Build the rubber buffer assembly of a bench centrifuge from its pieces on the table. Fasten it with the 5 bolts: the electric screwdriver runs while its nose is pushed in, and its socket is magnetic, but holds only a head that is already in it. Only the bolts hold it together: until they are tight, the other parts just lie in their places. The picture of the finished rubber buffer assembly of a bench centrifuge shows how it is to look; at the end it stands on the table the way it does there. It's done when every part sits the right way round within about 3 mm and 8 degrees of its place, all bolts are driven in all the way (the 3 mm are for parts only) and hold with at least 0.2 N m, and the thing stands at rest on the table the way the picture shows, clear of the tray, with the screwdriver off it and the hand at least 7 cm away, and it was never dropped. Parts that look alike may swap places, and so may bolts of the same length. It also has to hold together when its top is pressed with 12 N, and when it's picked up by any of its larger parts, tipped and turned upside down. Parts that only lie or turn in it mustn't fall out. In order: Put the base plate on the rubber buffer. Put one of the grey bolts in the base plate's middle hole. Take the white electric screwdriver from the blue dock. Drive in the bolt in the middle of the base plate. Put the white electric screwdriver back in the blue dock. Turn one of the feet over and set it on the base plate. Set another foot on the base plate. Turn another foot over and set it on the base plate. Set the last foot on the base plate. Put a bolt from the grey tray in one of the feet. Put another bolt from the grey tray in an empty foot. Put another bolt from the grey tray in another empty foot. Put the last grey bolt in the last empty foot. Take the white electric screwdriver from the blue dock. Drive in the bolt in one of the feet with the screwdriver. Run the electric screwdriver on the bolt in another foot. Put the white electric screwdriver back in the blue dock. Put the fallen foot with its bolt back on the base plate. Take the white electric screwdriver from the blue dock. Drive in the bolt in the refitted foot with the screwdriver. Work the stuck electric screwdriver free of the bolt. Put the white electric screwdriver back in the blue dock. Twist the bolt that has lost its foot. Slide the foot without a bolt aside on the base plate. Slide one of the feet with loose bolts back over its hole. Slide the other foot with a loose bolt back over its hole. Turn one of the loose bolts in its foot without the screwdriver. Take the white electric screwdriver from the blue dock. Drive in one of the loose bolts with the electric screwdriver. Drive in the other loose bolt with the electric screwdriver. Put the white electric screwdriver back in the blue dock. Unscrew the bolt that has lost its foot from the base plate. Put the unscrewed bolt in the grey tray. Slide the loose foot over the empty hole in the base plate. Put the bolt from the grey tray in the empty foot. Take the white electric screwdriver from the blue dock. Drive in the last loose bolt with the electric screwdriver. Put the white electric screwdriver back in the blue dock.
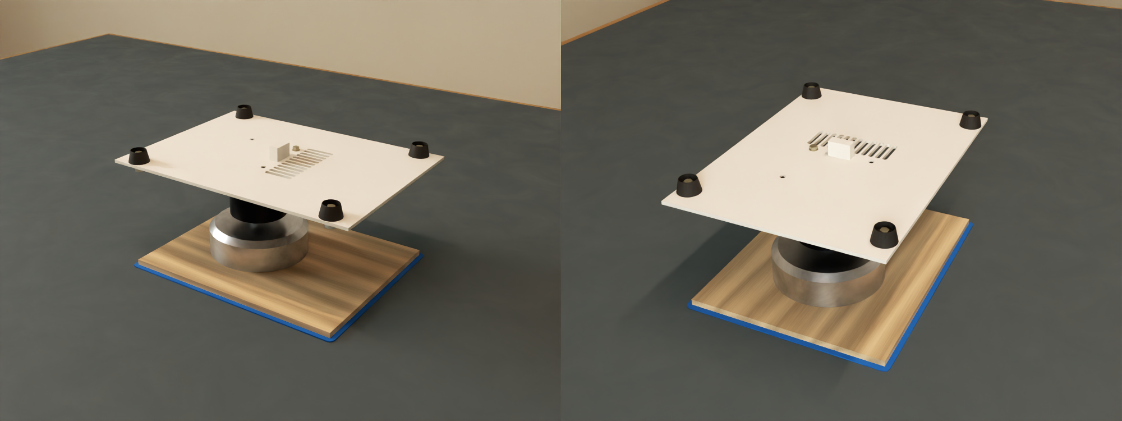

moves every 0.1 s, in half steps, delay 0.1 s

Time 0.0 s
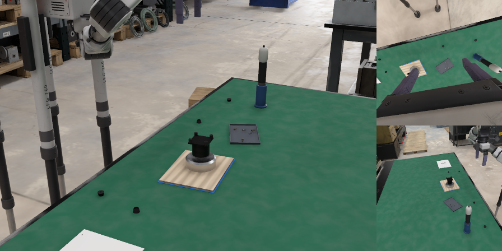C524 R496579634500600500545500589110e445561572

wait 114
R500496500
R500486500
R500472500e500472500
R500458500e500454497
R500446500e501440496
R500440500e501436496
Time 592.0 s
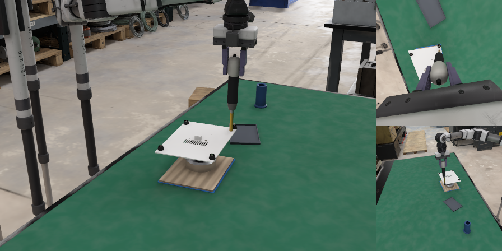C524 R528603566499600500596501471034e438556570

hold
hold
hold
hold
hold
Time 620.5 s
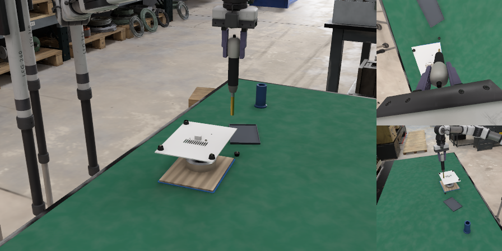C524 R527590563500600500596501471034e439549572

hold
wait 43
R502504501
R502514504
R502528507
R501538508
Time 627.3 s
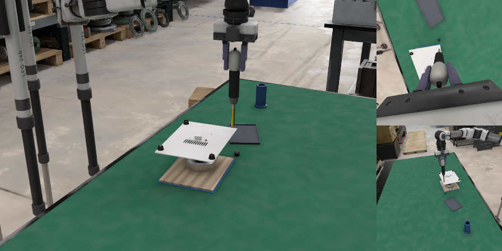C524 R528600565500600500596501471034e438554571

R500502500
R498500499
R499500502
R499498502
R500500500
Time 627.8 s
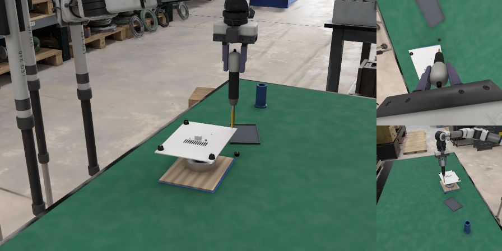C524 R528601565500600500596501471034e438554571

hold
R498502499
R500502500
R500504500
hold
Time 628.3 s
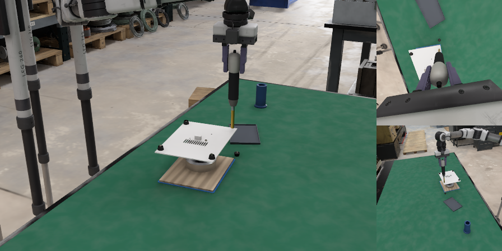C524 R528601565500600500596501471034e438555570

R500500500
R501498498
R503498500
hold
R500498503
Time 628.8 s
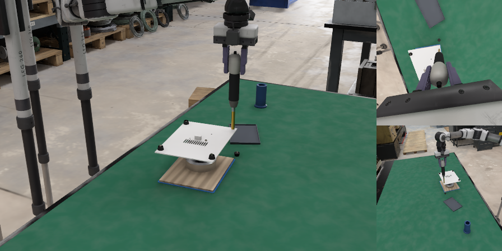C524 R528602565500600500596501471034e439555571

R498498503
R495498504
R494498501
R496498499
R497500498
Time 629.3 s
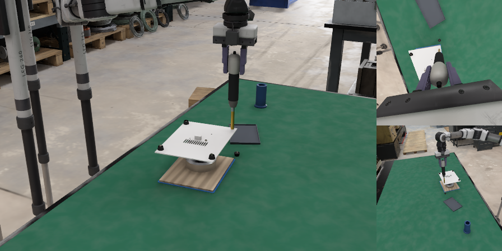C524 R528602565500600500596500471034e438555570

R498500496
R501500496
R504498498
R504498501
R503498502
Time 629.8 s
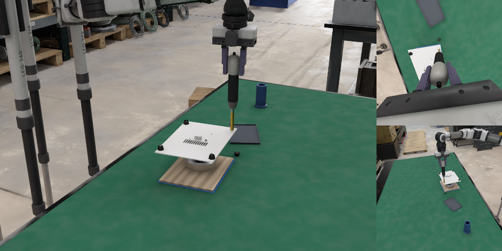C524 R528603565500600500596501471034e438555570

R502498504
hold
R499498504
R499500502
R497500500
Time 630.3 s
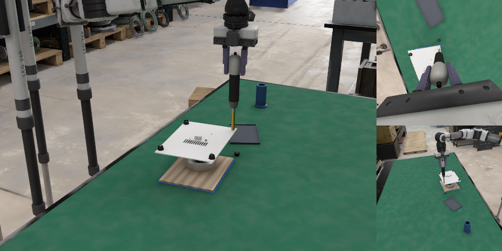C524 R528603566500600500596501471034e438555570

R498500499
hold
R500500500
hold
R500500500
R500502500
hold
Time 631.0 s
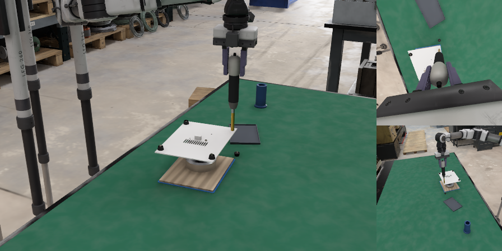C524 R528603565500600500596501471034e438555570

hold
R498502499
R498504499
hold
R500506500
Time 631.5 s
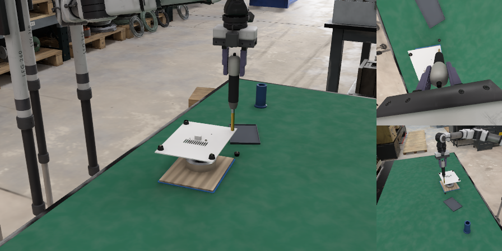C524 R528603565500600501596500471034e438556570

R500506500
R500508500
hold
R500508500
hold
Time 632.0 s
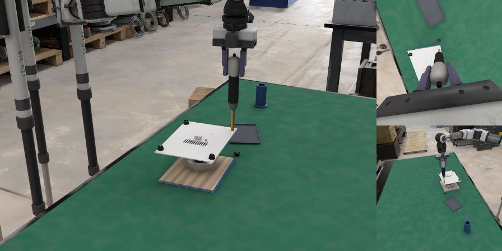C524 R528604565500600500596500471034e438556570

R500508500
hold
R500510503
hold
R500510503
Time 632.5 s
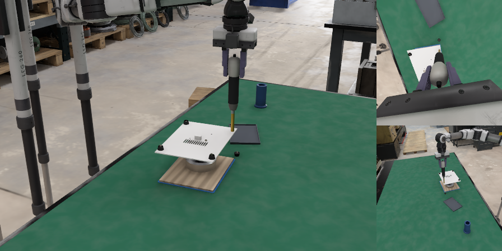C524 R528604565500600500596500471034e438556570

R502510501
R502510501
hold
R502508501
R503510500
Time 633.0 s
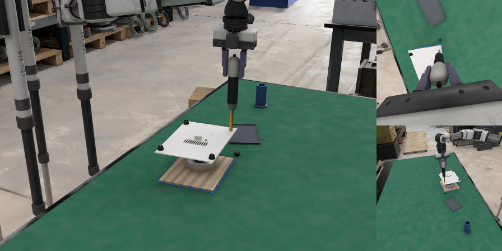C524 R527604566498600501596502472034e439556570

R504508498
hold
hold
hold
R500500500499500502500
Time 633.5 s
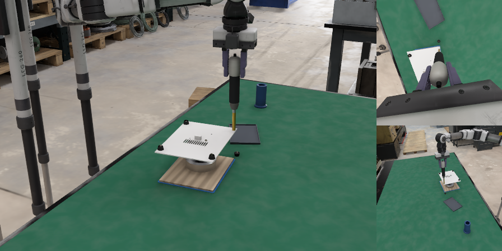C524 R528605565501600500596499471034e438556570

hold
hold
hold
hold
hold
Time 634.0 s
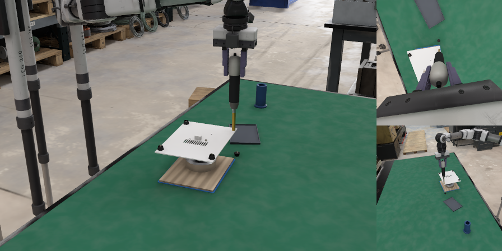C524 R528604565501600500596499471034e438556570

hold
hold
hold
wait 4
R500504500
R498504499
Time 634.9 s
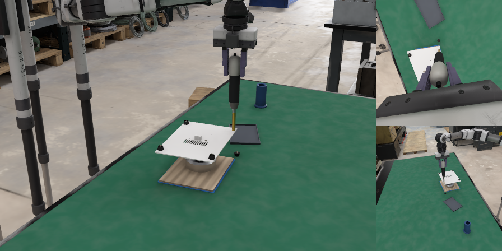C524 R528604565501600500596499471034e438556570

R497500500
R497498500
R499498502
hold
R500504500
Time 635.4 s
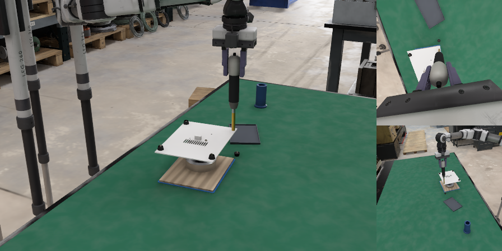C524 R528604565501600501596500471034e437556570

R500508500
R500510500
R502512501
hold
R500508500
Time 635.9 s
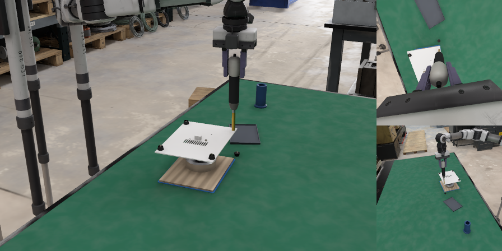C524 R528605566501600500596499471034e437556570

hold
hold
hold
hold
hold
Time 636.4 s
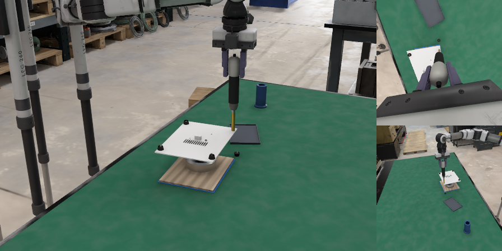C524 R528604565500600500596500471034e438556570

hold
hold
hold
hold
hold
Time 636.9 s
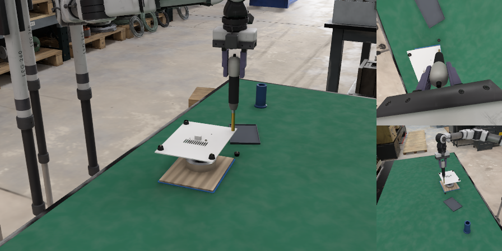C524 R528604565500600500596500471034e438556570

hold
hold
hold
hold
hold
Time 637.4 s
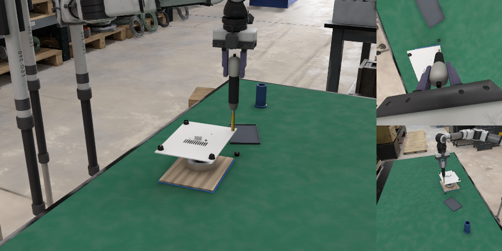C524 R528604565500600500596500471034e438556570

hold
hold
hold
hold
R503506500
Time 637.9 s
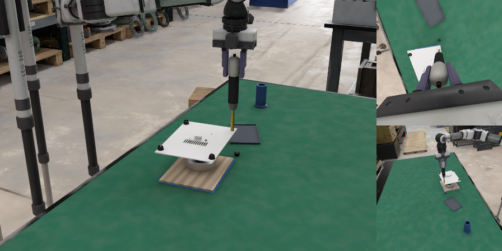C524 R528604565500600500596500471034e438556570

R503504500
R501500498
R499498502
R500498503
R502500501
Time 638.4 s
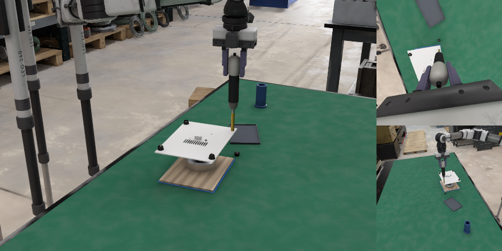C524 R528604565500600500596500471034e438556570

R502502501
R500506500
R500510500
R500512500
R500512500
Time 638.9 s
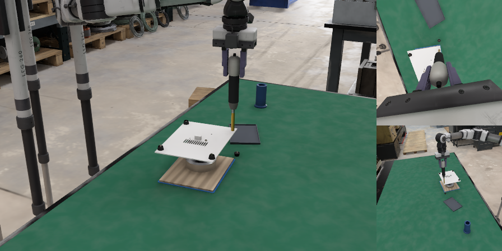C524 R528604565500600500596500472034e438556570

hold
hold
hold
R502508501
hold
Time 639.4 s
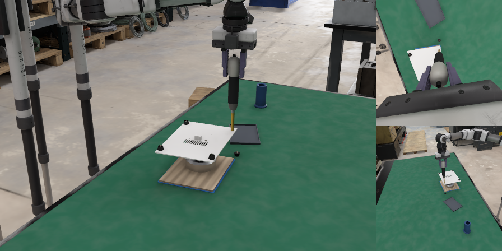C524 R528605565500600500596500471034e438556570

hold
hold
hold
hold
hold
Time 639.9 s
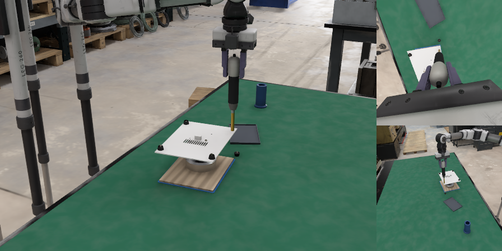C524 R528605565500600500596500471034e438556570

hold
hold
hold
hold
hold
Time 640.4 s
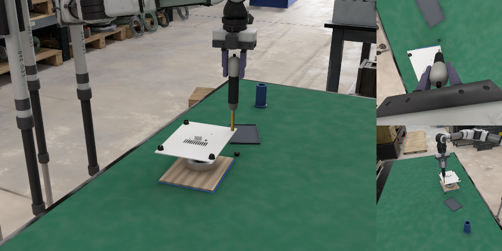C524 R528605565500600500596500471034e438556570

hold
hold
hold
hold
hold
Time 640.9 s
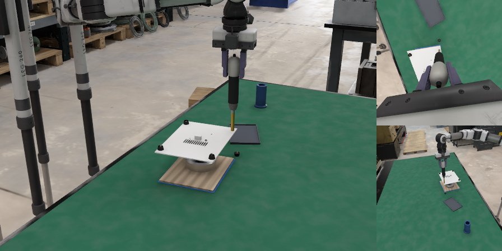C524 R528605565500600500596500471034e438556570

hold
R501504498
R501500498
R501498498
hold
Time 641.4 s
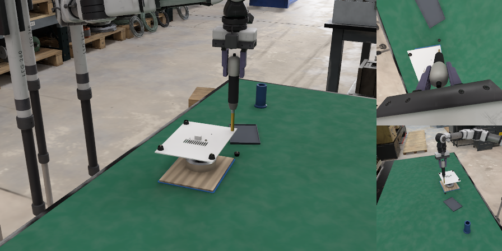C524 R528604565500600501596500472034e438556570

R501500498
R501502498
R501506498
R501510498
R501512498
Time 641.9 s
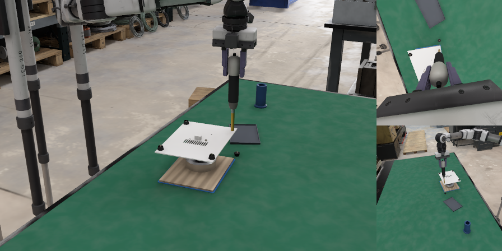C524 R528604565500600501596500471034e438556570

R503512500
hold
R499508502
hold
hold
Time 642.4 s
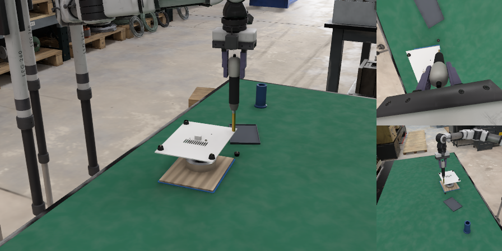C524 R528605565501600500596499471034e437556570

hold
hold
hold
hold
hold
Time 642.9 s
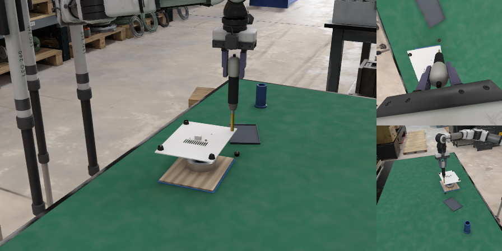C524 R528605565500600501596500471034e438556570

hold
hold
hold
hold
hold
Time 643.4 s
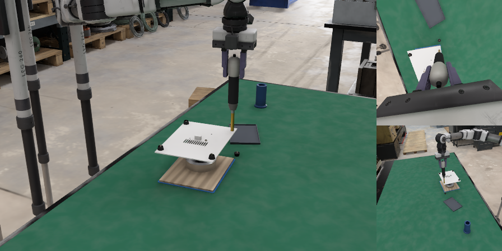C524 R528605565500600501596500471034e438556570

hold
hold
hold
hold
hold
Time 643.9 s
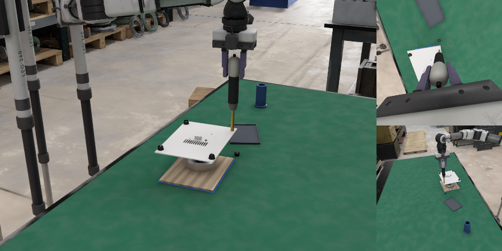C524 R528605565500600501596500471034e438556570

hold
hold
R503506500
R503502500
R503498500
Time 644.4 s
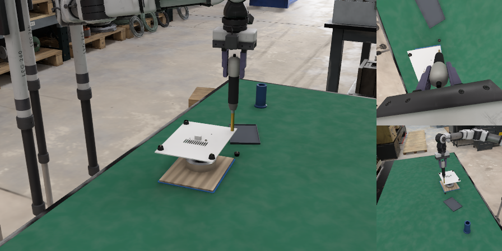C524 R528604565500600501596500471034e438556570

R503496500
R503498500
hold
R500504500
R500508500
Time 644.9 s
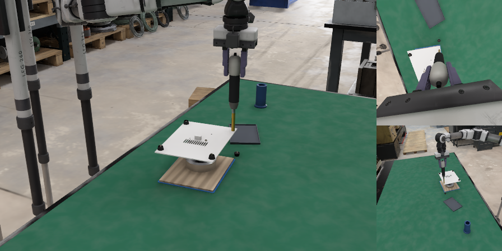C524 R528604565500600501596500471034e438556570

R500510500
R500512500
hold
hold
R502508501
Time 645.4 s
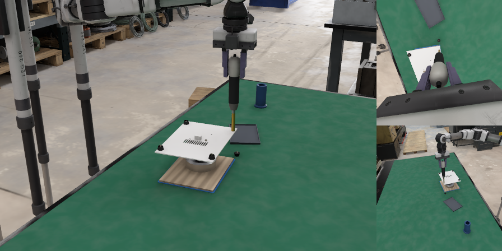C524 R528605565500600500596500471034e438556570

hold
hold
hold
hold
hold
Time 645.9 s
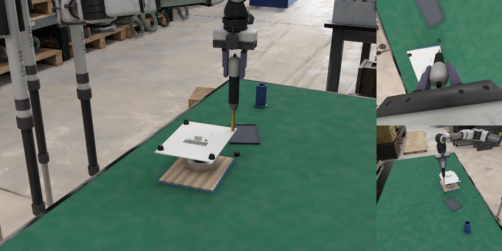C524 R528605565500600500596500471034e438556570

hold
hold
hold
hold
hold
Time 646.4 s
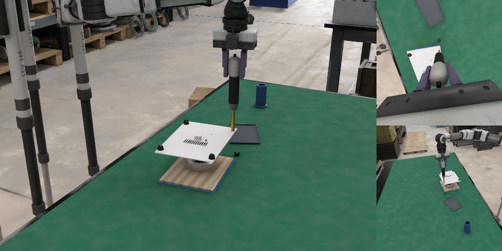C524 R528605565500600500596500471034e438556570

hold
hold
hold
hold
hold
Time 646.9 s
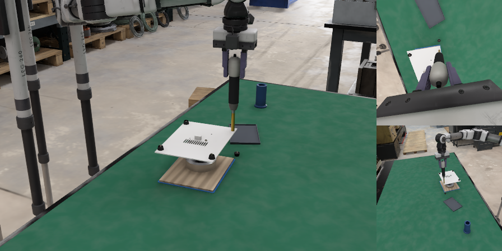C524 R528605565500600500596500471034e438556570

hold
hold
hold
R501504498
R501496498
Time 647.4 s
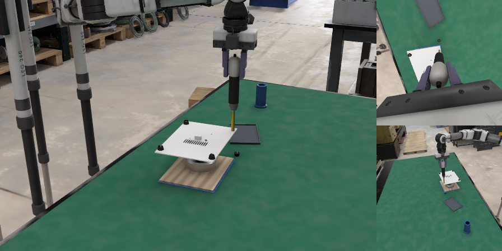C524 R528605565500600501596500471034e438556570

R501482498
R500468497
R498448496
R498436493
R498442496
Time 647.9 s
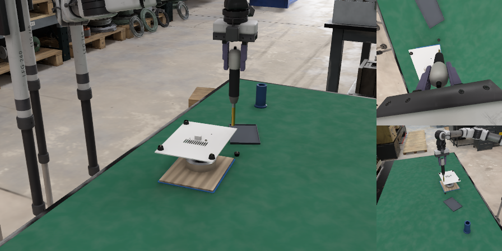C524 R528596564500600501596500471034e438552571

R500458497
R498478499
R498490499
hold
hold
hold
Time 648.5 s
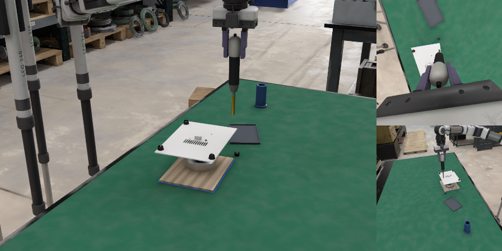C524 R528591564500600501596500471034e439549572

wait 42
R499502502
R500514503
R501528506
R501538508
R500536510
R500524507
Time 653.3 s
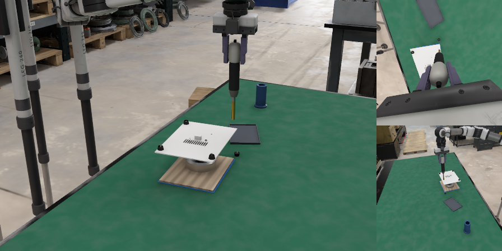C524 R528597565500600500596500471034e438553571

R499512504
hold
hold
hold
hold
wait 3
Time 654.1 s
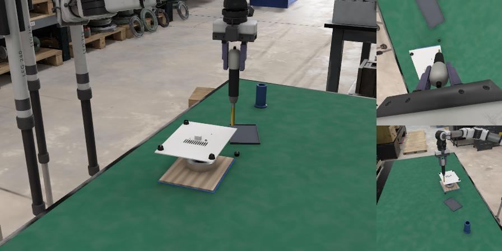C524 R528599566500600501596500471034e438554570

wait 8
R500500500
R500502500
R500502500
R500500500
R500500500
R502500501
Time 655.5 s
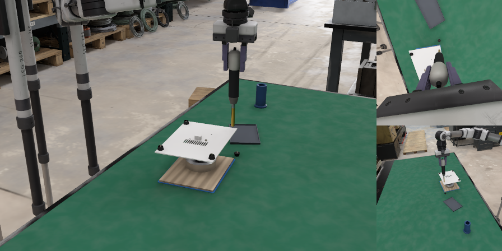C524 R528600566500600501596500471034e438554570

hold
R500500500
hold
R497500498
R498502499
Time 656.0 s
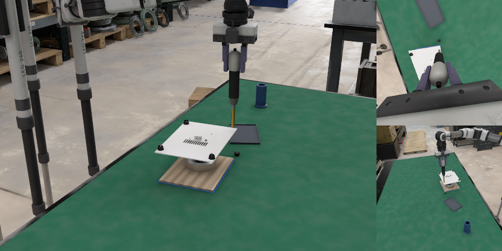C524 R528601566500600501596500471034e438554570

R498504499
R499504502
R499502502
hold
R502498501
